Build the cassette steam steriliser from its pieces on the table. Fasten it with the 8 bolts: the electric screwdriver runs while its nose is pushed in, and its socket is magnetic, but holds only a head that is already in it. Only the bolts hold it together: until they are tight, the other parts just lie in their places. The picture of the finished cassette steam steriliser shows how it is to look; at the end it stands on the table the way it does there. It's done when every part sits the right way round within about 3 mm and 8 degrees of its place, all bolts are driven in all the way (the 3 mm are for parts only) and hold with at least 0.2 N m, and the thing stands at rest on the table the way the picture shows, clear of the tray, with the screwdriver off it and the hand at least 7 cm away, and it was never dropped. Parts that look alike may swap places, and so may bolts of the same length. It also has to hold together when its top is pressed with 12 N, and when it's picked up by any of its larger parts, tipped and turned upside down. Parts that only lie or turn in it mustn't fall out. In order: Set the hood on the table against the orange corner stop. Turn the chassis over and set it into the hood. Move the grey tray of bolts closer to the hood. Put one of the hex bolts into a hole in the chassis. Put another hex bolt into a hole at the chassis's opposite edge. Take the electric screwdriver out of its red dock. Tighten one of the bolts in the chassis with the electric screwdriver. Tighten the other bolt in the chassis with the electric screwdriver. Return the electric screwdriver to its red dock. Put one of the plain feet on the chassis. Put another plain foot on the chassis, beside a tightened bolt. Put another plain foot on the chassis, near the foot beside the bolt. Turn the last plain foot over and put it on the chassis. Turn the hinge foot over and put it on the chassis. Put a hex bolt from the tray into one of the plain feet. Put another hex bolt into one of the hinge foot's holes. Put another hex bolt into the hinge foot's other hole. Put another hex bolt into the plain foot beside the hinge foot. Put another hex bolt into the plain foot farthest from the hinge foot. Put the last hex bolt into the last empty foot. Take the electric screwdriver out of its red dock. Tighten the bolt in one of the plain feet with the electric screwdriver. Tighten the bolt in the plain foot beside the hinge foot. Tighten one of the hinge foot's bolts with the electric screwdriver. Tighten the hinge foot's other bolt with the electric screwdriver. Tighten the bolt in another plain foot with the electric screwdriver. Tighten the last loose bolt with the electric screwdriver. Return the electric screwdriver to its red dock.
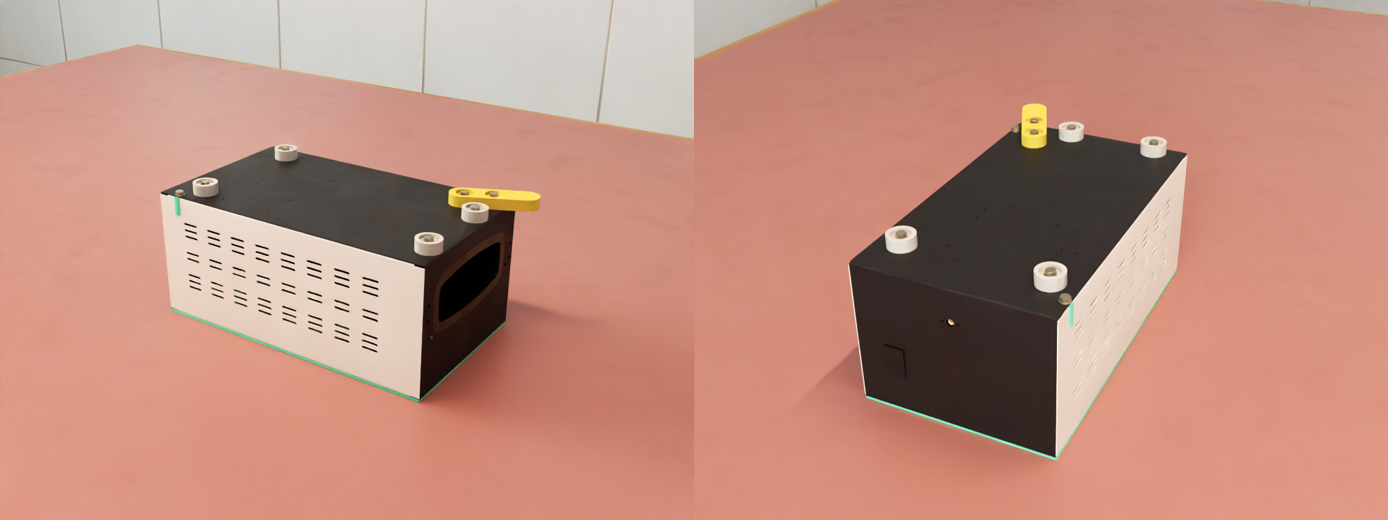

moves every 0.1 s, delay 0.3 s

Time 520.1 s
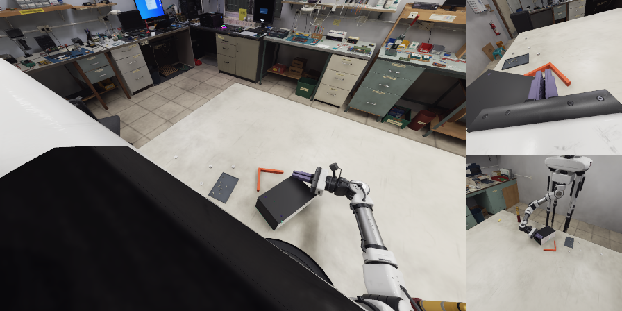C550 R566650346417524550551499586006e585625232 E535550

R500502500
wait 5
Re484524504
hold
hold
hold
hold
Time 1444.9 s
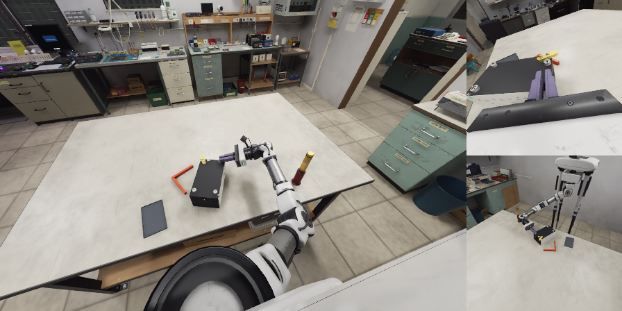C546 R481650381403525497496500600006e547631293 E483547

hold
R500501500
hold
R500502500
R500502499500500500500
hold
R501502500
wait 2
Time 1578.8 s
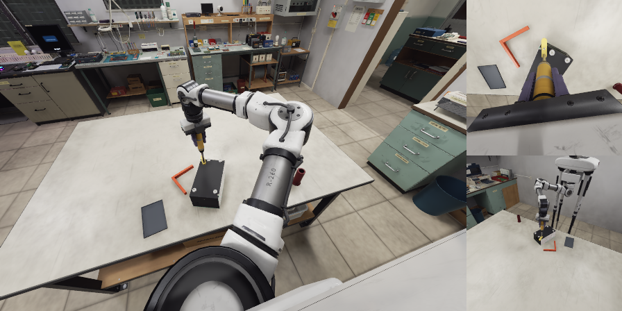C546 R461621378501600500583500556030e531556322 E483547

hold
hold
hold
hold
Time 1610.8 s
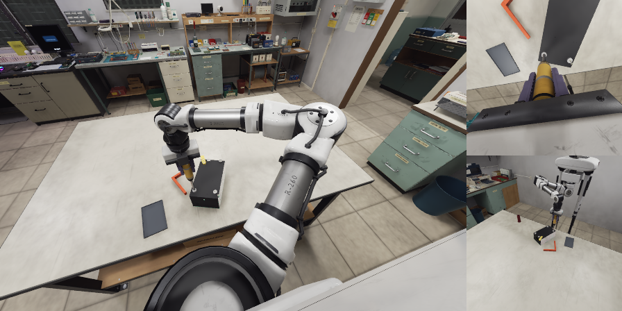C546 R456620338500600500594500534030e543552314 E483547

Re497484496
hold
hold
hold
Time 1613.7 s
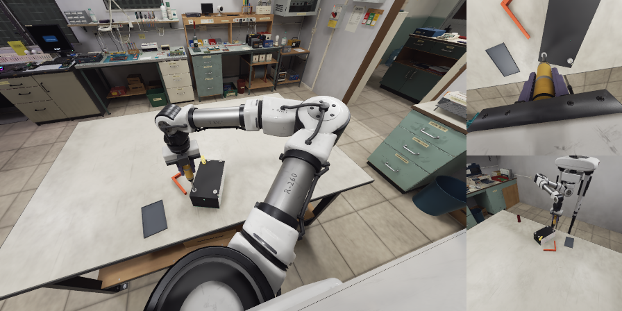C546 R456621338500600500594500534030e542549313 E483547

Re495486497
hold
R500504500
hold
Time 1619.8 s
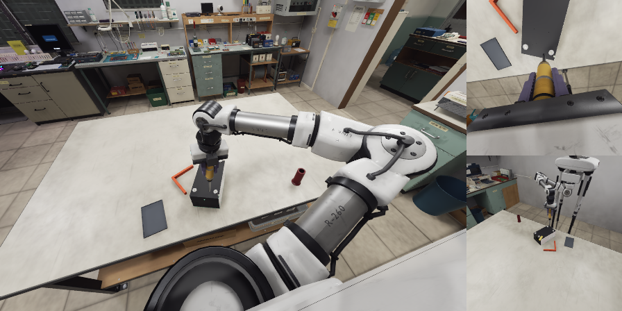C546 R479615333495600500595505532030e563549293 E483547

hold
hold
hold
hold
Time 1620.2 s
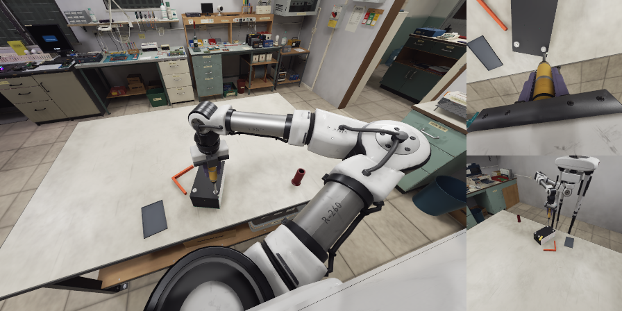C546 R480616332500600500595500532030e563550294 E483547

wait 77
R500499502
R499500505
R498502507
R498503508
R498503507
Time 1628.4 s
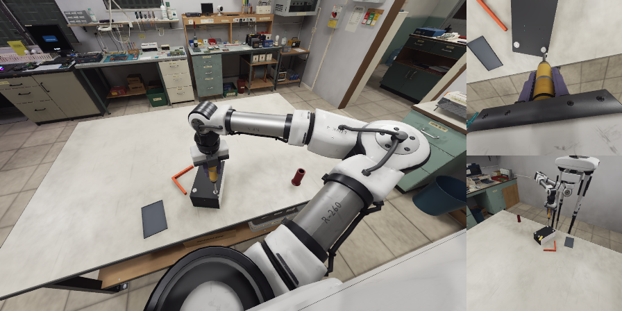C546 R480616333500600500595500532030e562550295 E483547

R499503504
hold
hold
R500499500
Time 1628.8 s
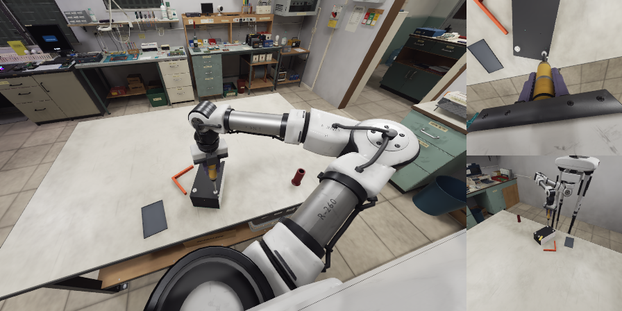C546 R480618336500600500595500532030e561551297 E483547

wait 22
R501499500
hold
R500499500
hold
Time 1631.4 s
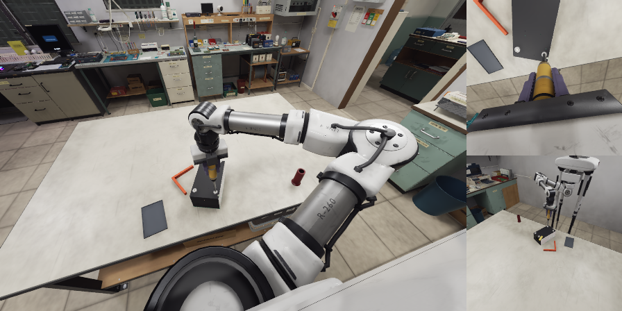C546 R480618336500600500595500532030e561551297 E483547

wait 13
R500501500
R500504500
R500505500
R500505500
hold
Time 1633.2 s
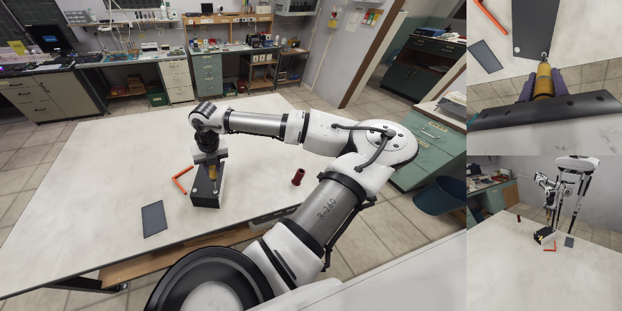C546 R480618336500600500595500532030e561551297 E483547

hold
R500504500500500500500
hold
hold
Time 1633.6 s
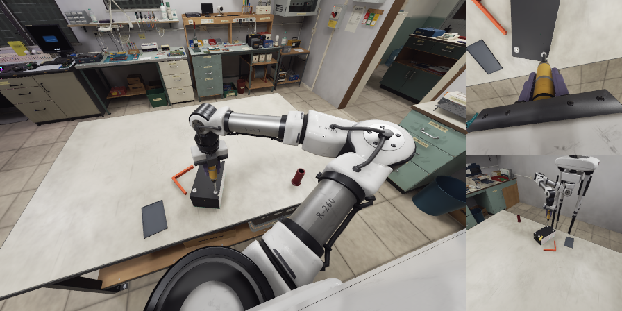C546 R480619336500600500595500532030e561551297 E483547

R499504501
hold
R500503499
hold
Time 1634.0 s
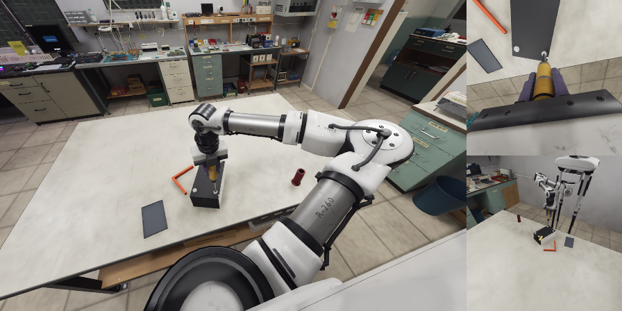C546 R479620336500600499595500532030e561552298 E483547

R500504500
hold
hold
R500504500
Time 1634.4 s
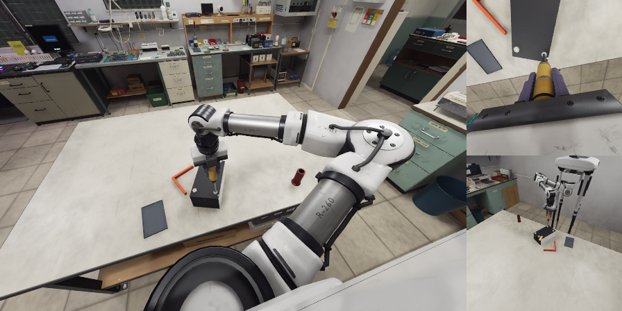C546 R479620336500600500595500532030e561552298 E483547

hold
hold
hold
hold
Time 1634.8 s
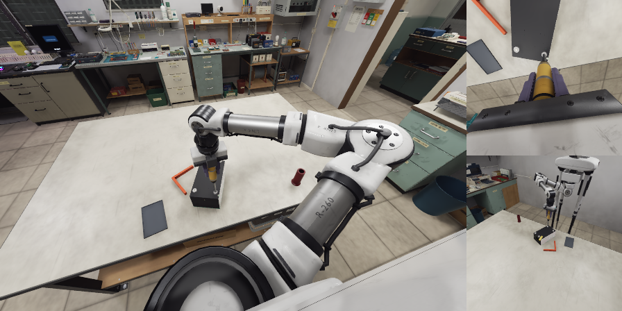C546 R479620336500600500595500532030e561552298 E483547

hold
Re497487496
hold
hold
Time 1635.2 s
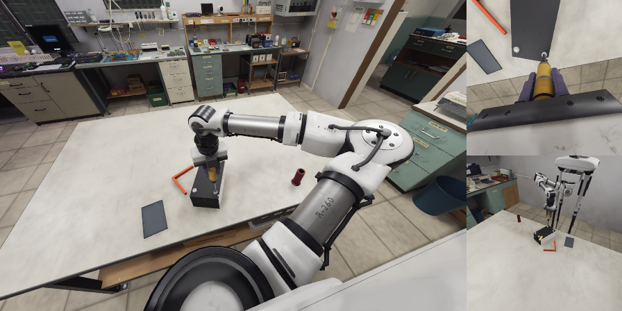C546 R479620336500600500595500532030e561552298 E483547

hold
hold
hold
R500504500
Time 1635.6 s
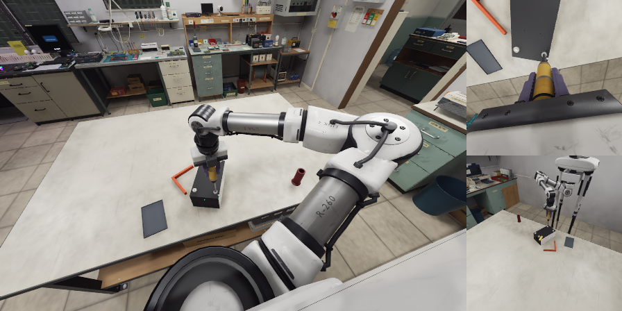C546 R479620336500600500595500532030e560548297 E483547

hold
R500504500
hold
R500504500
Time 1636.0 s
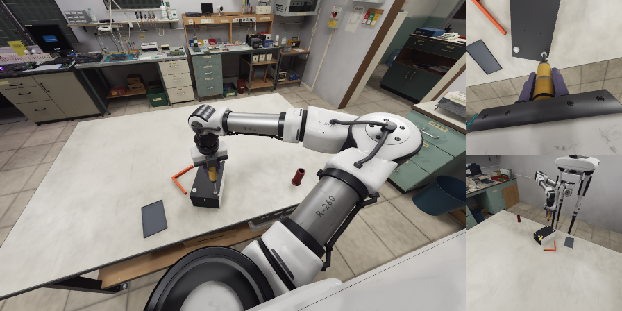C546 R479620336500600500595500532030e560548297 E483547

hold
hold
hold
hold
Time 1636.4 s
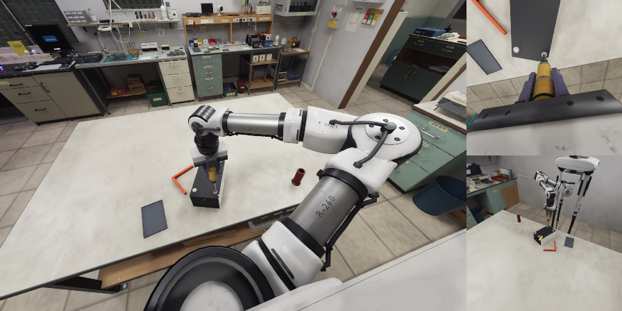C546 R479620336500600500595500532030e560548297 E483547

hold
Re499497499
hold
hold
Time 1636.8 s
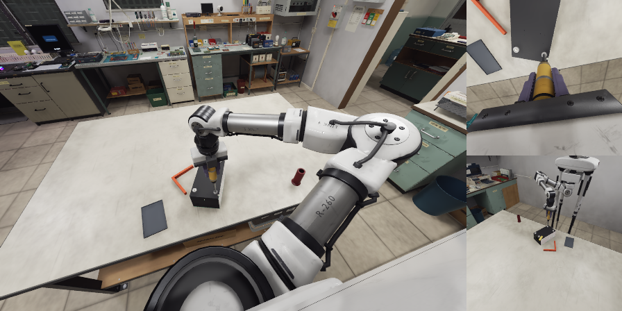C546 R479620336500600500595500532030e560548297 E483547

hold
hold
R500504500
hold
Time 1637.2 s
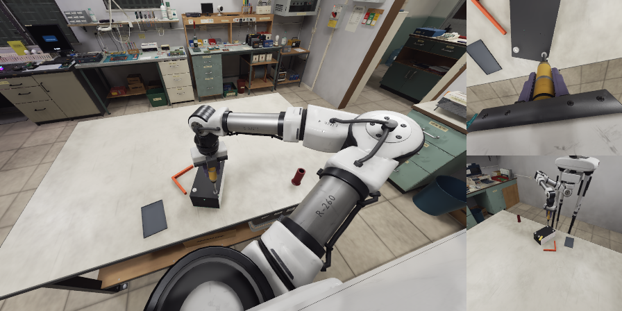C546 R479620336500600500595500533030e559547297 E483547

hold
R501504501
hold
R500504500
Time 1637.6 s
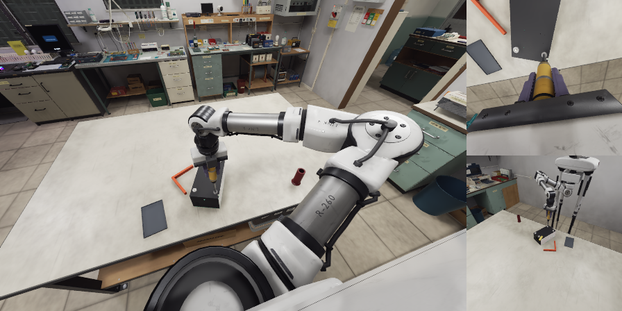C546 R479620336500600500595500532030e559547297 E483547

R500504500
hold
hold
R500505500
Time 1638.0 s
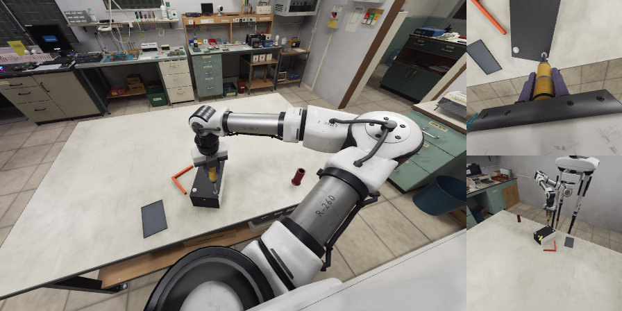C546 R479621336500600500595500532030e559547297 E483547

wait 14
Re496488497
hold
hold
hold
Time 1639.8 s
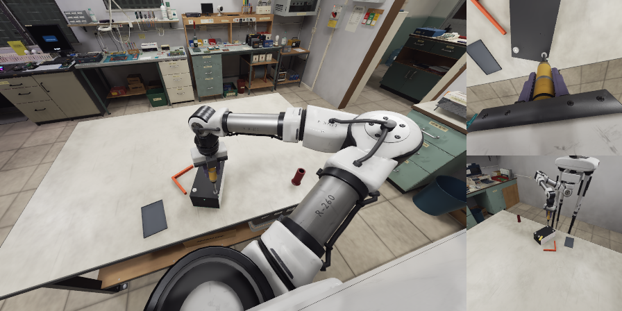C546 R479621336500600500595500532030e558545296 E483547

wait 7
R500504500
R500502500e503507502
R501501501e506512502
R502499501499500502500e507514500
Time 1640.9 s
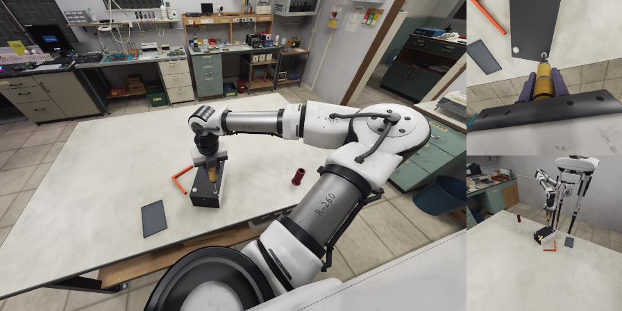C546 R479621336500600500595500532030e558543296 E483547

R505498502499500504500
R510499503498500509500e519520486
R515500504497501513500
R518502505496501515500
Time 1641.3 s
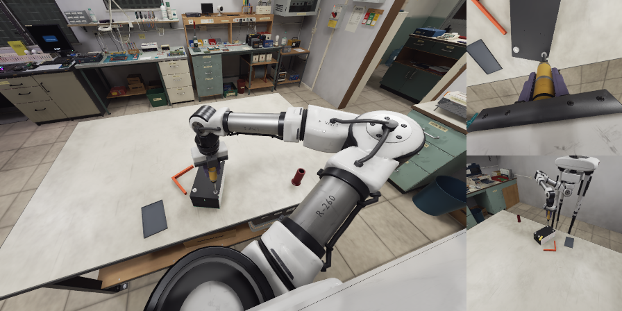C546 R480620336499600499595502532030e561548295 E483547

R519503505496500516500
R518504505496500516500
R516504505496500514500
R511501503497500509500
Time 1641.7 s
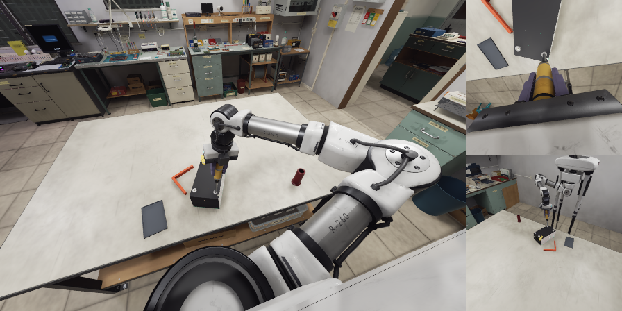C546 R486621338479598493593522531030e572562285 E483547

R506498502499500505500
R502497501
R501497500
hold
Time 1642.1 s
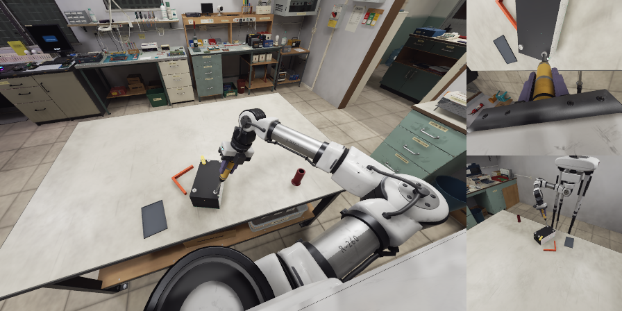C546 R492622339462592488587540529030e576570280 E483547

hold
hold
hold
hold
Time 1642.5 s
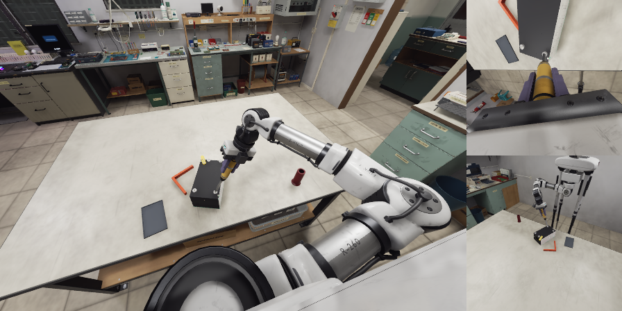C546 R493621340461591488587540529030e576570279 E483547

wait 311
R500498500
R501496500
R504494501500501500500
R512490503500502499500
R521487505500504497500
R532485508500506495500
R541486511500507494500
